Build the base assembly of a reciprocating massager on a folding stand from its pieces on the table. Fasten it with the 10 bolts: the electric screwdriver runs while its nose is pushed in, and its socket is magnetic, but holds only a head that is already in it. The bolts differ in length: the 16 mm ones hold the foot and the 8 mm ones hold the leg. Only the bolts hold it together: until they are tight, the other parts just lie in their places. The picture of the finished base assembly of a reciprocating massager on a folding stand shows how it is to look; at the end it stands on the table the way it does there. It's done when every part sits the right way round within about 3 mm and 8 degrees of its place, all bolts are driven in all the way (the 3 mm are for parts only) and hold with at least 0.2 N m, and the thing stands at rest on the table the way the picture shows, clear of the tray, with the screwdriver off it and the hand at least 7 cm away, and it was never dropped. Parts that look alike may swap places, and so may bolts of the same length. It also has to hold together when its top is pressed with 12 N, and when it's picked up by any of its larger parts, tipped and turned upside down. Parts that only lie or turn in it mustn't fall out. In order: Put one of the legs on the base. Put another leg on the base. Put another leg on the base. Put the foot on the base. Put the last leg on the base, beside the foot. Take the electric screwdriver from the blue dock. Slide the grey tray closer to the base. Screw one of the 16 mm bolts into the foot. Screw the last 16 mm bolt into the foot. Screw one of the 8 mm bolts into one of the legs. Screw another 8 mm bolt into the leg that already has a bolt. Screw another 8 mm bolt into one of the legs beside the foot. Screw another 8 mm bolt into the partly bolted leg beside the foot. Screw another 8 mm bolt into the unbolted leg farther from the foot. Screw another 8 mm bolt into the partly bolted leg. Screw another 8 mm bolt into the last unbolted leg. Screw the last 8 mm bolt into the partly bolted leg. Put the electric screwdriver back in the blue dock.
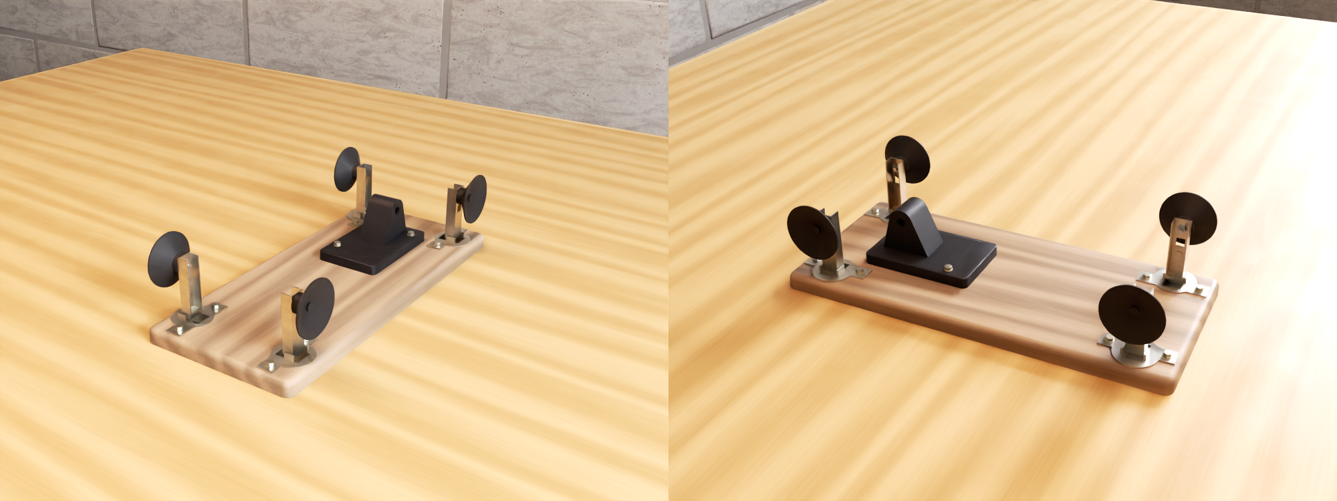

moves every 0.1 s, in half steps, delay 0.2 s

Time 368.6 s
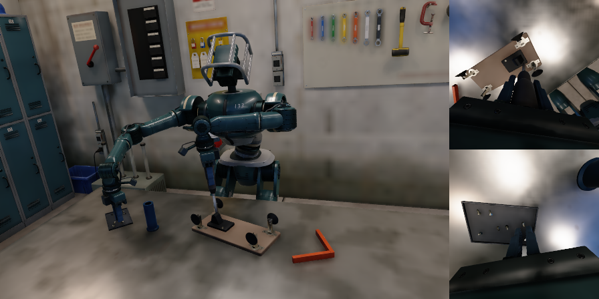C519 R378663540500600500569499427010e383594614 L476623527504600500483501599036e548573539

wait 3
L500504500
L500506503
hold
L500504500
hold
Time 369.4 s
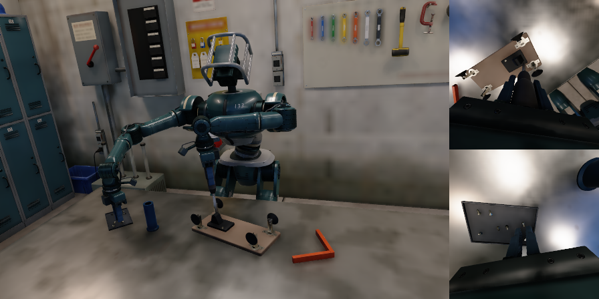C519 R378663540500600500569499427010e383594614 L476624527504600500483501599036e548573539

hold
hold
hold
hold
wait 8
